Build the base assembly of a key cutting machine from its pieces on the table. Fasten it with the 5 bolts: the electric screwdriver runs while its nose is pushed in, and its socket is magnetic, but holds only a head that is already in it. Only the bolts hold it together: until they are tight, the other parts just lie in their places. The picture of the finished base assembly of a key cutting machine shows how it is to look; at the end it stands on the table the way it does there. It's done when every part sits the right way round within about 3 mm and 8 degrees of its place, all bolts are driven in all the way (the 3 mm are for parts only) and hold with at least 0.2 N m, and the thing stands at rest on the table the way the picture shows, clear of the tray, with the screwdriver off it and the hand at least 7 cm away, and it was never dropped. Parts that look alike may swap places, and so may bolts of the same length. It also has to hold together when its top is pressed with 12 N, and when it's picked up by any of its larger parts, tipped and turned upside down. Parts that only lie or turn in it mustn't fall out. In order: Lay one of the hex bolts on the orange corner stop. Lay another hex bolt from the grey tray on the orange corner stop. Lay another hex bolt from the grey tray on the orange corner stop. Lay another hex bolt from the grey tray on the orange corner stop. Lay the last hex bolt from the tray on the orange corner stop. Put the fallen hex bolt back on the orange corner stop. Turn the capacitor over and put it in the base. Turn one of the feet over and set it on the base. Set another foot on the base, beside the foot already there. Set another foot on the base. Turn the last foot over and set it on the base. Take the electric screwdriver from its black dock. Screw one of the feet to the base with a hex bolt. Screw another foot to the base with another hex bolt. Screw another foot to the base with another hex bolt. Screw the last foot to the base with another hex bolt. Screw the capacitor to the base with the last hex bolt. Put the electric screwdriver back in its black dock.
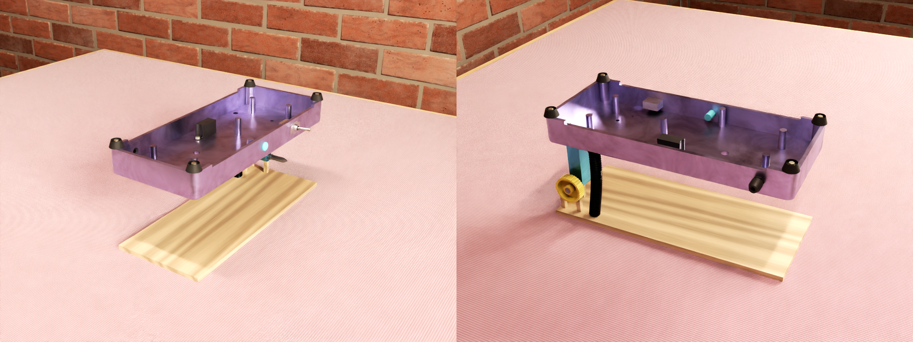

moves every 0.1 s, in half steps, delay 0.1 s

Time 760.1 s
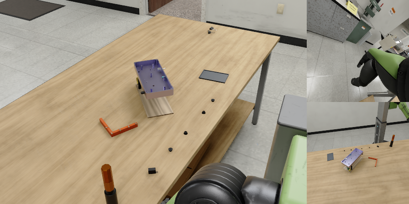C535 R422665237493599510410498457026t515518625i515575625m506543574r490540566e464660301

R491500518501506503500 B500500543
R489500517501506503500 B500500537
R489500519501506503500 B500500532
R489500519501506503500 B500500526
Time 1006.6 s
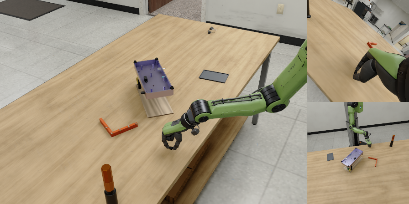C535 R510727487496600498405497530004t516533625i516561626m506544569r490542561e607675495

R500500506479528509500
R500500506479526511500
R502502505478526513500
R502502505477524515500t501506499
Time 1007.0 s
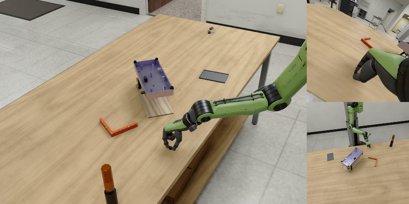C535 R510727488486598484414496550004t516533625i516561626m506544569r490542561e609675497

R503500503477522517500
R503502503476518519500
R501502503475516521500
R500504504475514521500
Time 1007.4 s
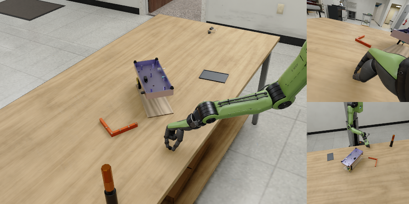C535 R510728488470591470423496564005t516533625i516561626m506544569r490542561e614675500

R500504504475512523500
R501504503475508523500
R503504503475504523500
R503502503477502521500t501507498
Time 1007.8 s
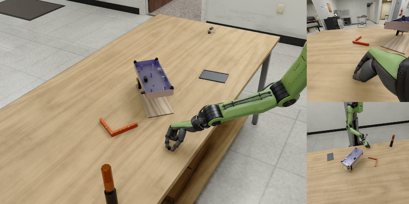C535 R509728488454577456429497570005t516533625i516561626m506544569r490542561e619675503

R507502505480500518500
R506500502484500515500
R506502500487500512500
R504506500491500507500
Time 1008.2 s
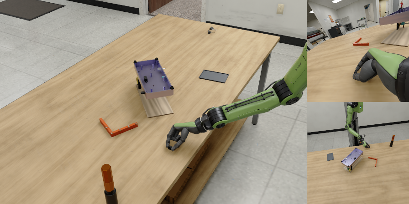C535 R510728488444563446429498571004t516533625i516561626m506544569r490542561e623675505

R502508501496500505500
R500506500
R500504500500500500500
R500502500
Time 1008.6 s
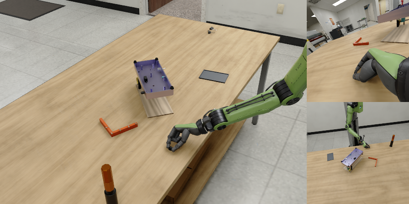C535 R510729488443560444429498571004t516533625i516561626m506544569r490542561e623675505

R500502500
R500504500
R500504500t500506498
R502504501
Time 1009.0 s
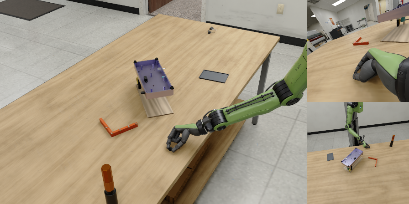C535 R510730488443560444429498571004t516533625i516561626m506544569r490542561e623675505

hold
R503502503
R503500503
R503500503
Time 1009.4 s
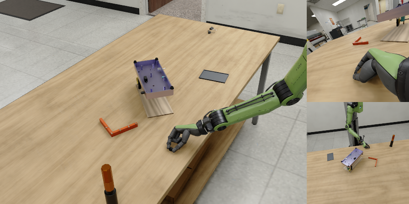C535 R511730488443560444429498571004t516533625i516561626m506544569r490542561e623675505

R503500503
R503502503
hold
hold
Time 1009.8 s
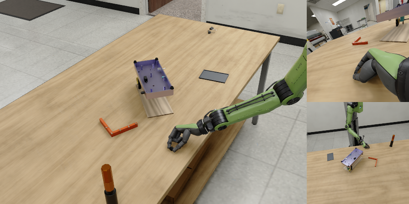C535 R511730489443560444429498571004t516533625i516561626m506544569r490542561e624675505

hold
hold
hold
hold
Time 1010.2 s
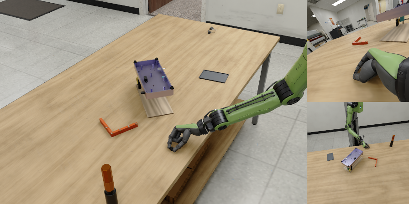C535 R511730489443560444429498571004t516533625i516561626m506544569r490542561e624675505

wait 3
R502500501t500504499i500496499
Rt500501500i500499500
Rt500499500i500501500
R501500503t500497500i500502500
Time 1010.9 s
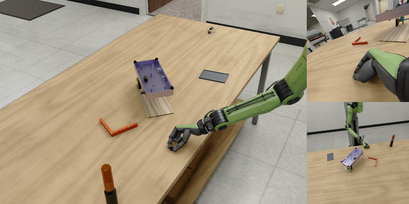C535 R511730489443560444429498571005t516533625i516562626m506544569r490542561e624675506

Rt500496500i500504500
Rt500494500i500506500m500500501r500500501
R502498501t499494500i499506500m500500502r500499503
Rm500500502r500499504
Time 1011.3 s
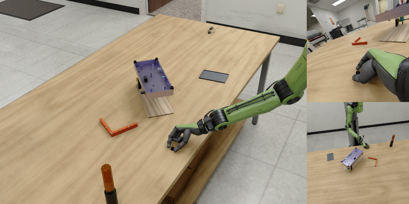C535 R512730490443560444429498571010t516529625i516565626m506544569r490542561e624674506

R500500500m500500502
Rm500500502r500500502
Rm500500502
Rm500500502r500500501
Rm500500502
hold
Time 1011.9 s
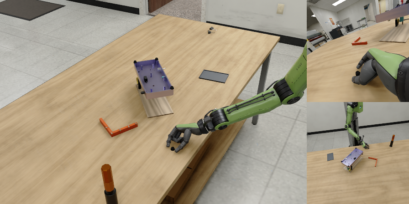C535 R512730490443560444429498571017t515524625i515570626m506544574r490541566e624674506

Rt499500499
hold
hold
Ri500499499
hold
Rt500500501
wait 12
Rt500499499
Rt499499499
hold
hold
hold
Rt500500501
hold
Rt500501501
hold
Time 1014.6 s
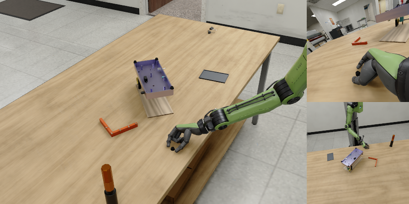C535 R512730490443560444429498571017t515524625i515569625m506544574r490541566e624674506

hold
hold
hold
hold
hold
Rt500500499
Rt499500499
hold
hold
hold
hold
hold
Rt500499500
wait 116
R500496500
R500478500
R500458500t500501500
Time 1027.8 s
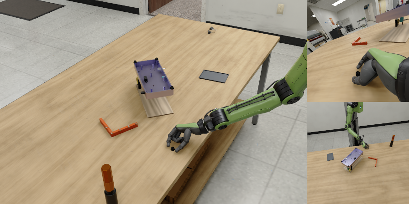C535 R512729490443560444429498571017t515524624i515569625m506544574r490541566e624674506

R501448498
R501450496
R502470494
R501490498
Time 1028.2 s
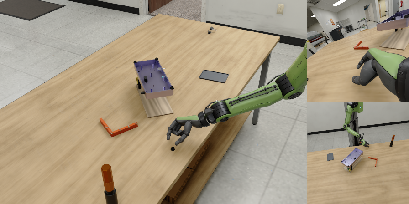C535 R512719489443560444429498571017t515525624i515569625m506544574r490541566e626672511

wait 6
Ri500501500
Rt500496501i500506501
Rt499485502i499517502
Rt500475501i499528500
